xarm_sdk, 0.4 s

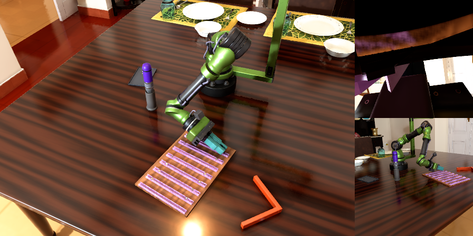R 384 146 31, 18 89 -42, -98 20 1, 5. Camera 1064 321 819, -66 -33 -68, -41 91 -4
arm.set_servo_cartesian([383.8, 145.6, 31.3, 179.1, 65.2, -102.6])
arm.set_gripper_position(49)

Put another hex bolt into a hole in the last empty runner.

arm.set_gripper_position(185)
